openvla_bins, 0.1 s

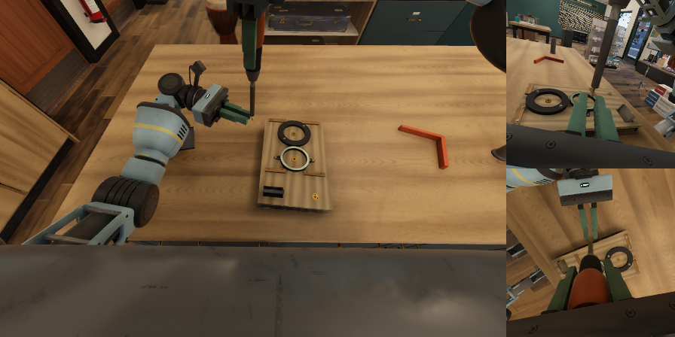R 0 -208 323, -3 51 86, 27 -83 49, 37. L -22 -135 466, 92 37 -12, -38 79 -48, 11. Base. Camera 473, 0 -51 -86

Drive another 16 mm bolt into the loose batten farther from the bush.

131 131 125 128 128 128 1 120 127 131 138 123 133 26 128 128 128
